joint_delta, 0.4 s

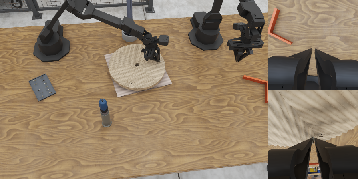R joints 72 39 68 -2 40 4, 258 131 821, 19 51 -84, -93 36 0, 6. L joints 1 -7 103 0 78 0, 401 468 955, 9 0 -100, -1 -100 0, 6. Camera 1031 -111 1744, -54 8 -84, 11 99 2

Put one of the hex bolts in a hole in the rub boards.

R501505493498503502494 L500500500500500500501
